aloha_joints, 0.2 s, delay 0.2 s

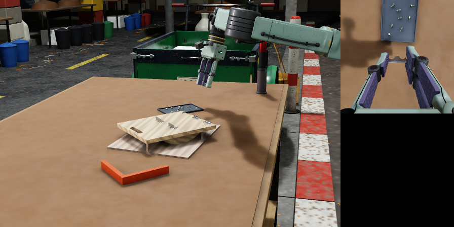R joints -20 102 91 96 92 96 -122, 740 -203 97, 21 21 -96, 72 -69 1, 32. Torso joints 607. Base. Camera 386 1511 483, 27 -92 -28, -96 -27 -2
[-0.349, 1.788, 1.595, 1.683, 1.610, 1.678, -2.130, 0.26, 0.607, 0.000, 0.000, 0.000]

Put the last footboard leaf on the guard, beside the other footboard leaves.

[-0.506, 1.843, 1.637, 1.796, 1.704, 1.664, -2.082, 0.20, 0.607, 0.000, 0.000, 0.000]
